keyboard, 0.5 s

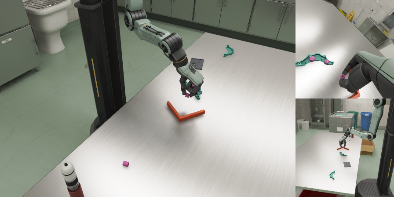R 179 711 921, -16 99 3, 93 16 -33, 4, tips 20 41 148, 21 73 149, 8 54 76, -14 52 67. Base. Camera 1542, -1 63 78, 100 1 0

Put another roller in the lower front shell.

> d35 w45 i17 q9 x4 thumb -1 0 0
